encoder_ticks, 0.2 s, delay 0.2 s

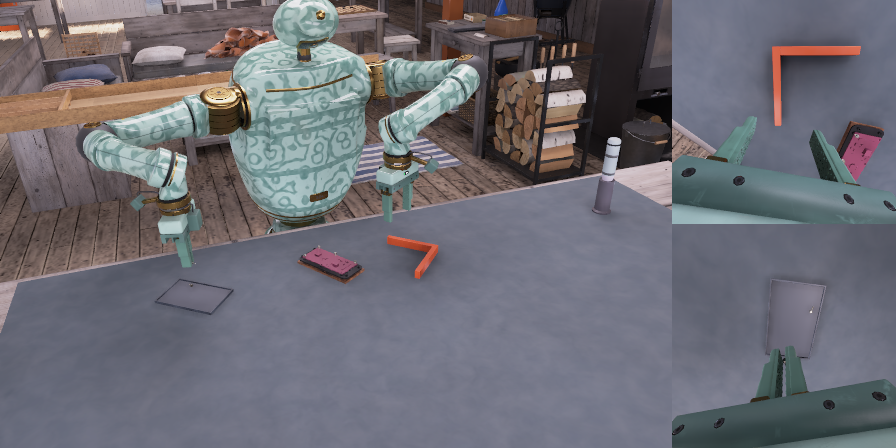R joints 87 86 -72 110 -125 110 109, 435 -457 871, 0 2 -100, -86 51 1, 6. L joints 118 20 -107 103 -107 90 73, 485 53 864, -1 0 -100, 34 -94 0, 68. Torso joints 204. Base. Camera 1531 -666 1503, -78 41 -47, 49 87 -5
3039,3030,1230,3303,623,3301,3289,6,3386,2276,830,3219,832,3069,2882,68,204,0,0,2048

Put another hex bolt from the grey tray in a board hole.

3113,2943,1150,3294,621,3294,2905,3,3385,2276,830,3218,832,3068,2881,68,204,0,0,2048
